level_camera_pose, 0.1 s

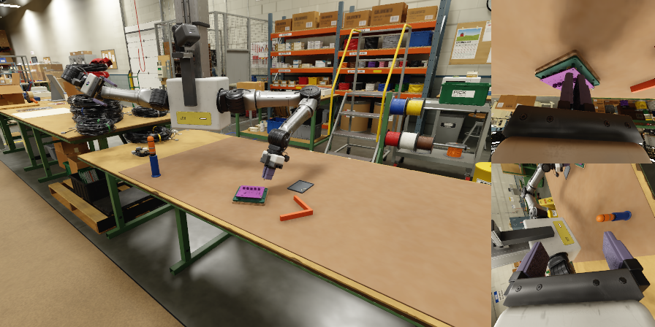R -639 112 1274, 87 50 -6, -49 82 -31, 92. L 84 461 1081, -30 93 -21, 56 -1 -83, 6. Base. Camera 537, -1 35 94, 100 2 0
R340528568587550494451582469092 L521615520470593479556499417006 B500500500

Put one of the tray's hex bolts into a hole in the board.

L520616520470593479556499417000
